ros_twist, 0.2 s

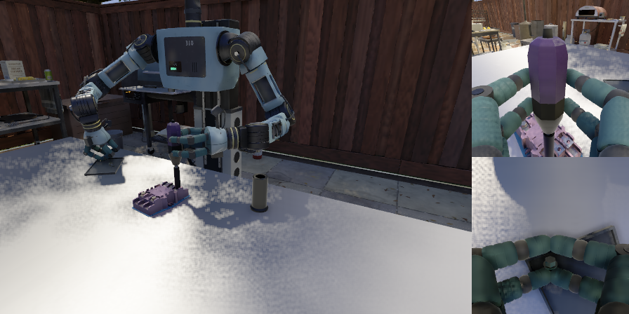R 386 -182 2, -25 -8 -97, -30 95 0, 0, tips 19 -6 109, 19 6 108, -19 6 108, -19 -7 108. L 474 253 158, 67 -74 -4, -74 -67 -1, 27, tips 19 19 130, 19 -24 131, -19 -23 131, -19 19 130. Base. Camera 998 734 375, -82 -47 -34, -50 87 1

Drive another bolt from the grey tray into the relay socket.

right_twist: {linear: {x: -0.005, y: 0.006, z: -0.001}, angular: {x: -0.06, y: 0.13, z: -0.39}}
right_gripper: {position: 0.000}
right_thumb: {thumb_x: 0.000, thumb_y: 0.000, thumb_z: 0.000}
right_index: {index_x: 0.000, index_y: 0.000, index_z: 0.000}
right_middle: {middle_x: 0.000, middle_y: 0.000, middle_z: 0.000}
right_ring: {ring_x: 0.000, ring_y: 0.000, ring_z: 0.000}
left_twist: {linear: {x: -0.001, y: 0.001, z: 0.046}, angular: {x: 0.00, y: 0.00, z: 0.00}}
left_gripper: {position: 0.012}
left_thumb: {thumb_x: 0.003, thumb_y: 0.003, thumb_z: 0.008}
left_index: {index_x: 0.000, index_y: 0.000, index_z: 0.000}
left_middle: {middle_x: 0.000, middle_y: 0.000, middle_z: 0.000}
left_ring: {ring_x: 0.000, ring_y: 0.000, ring_z: 0.000}
cmd_vel: {linear: {x: 0.000, y: 0.000}, angular: {z: 0.00}}
